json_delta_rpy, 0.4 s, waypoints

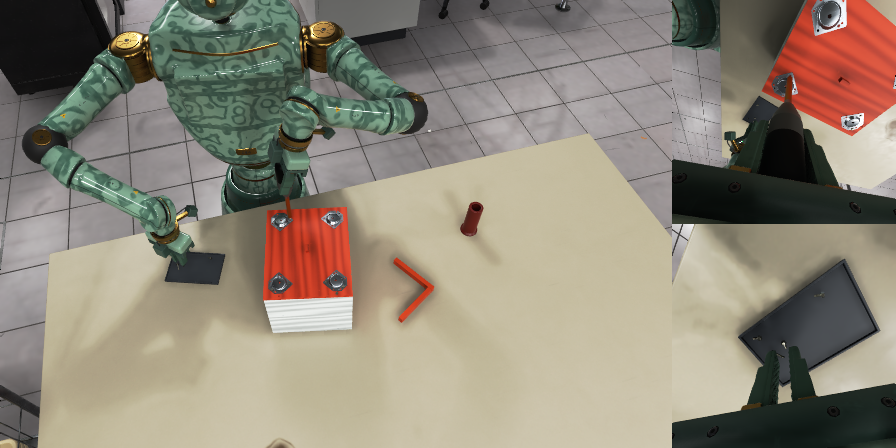R 452 -185 42, -1 0 -100, 51 86 -1, 13. L 458 123 341, 7 -29 -95, 97 25 0, 36. Base. Camera 1205 206 1219, -58 3 -82, 7 100 -2

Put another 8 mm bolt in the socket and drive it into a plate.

{"right": {"position": {"x": -10.5, "y": 7.5, "z": -25.0}, "rotation": {"roll": 0.0, "pitch": 0.1, "yaw": 0.3}}, "left": {"position": {"x": -0.2, "y": 0.5, "z": -0.5}, "grip": 0.24}, "base": {"forward": 0.0, "left": -0.1, "turn_left": 0.0}}
